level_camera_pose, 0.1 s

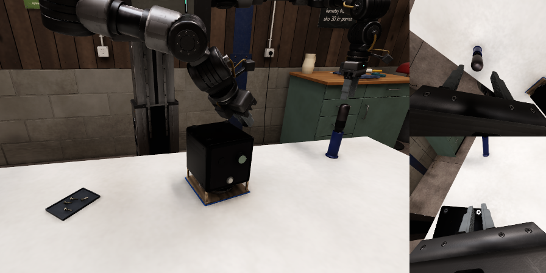R 119 215 617, 52 71 47, 67 0 -74, 17. L 532 192 854, 0 100 0, -74 0 -67, 62. Base. Camera 447, 1 40 92, 100 -2 0
R530554404552571547567500426017 L633548464500600500426500433062 B500500500

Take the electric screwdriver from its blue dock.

R530556404552571548567500426000 L633550464501600500426500433062
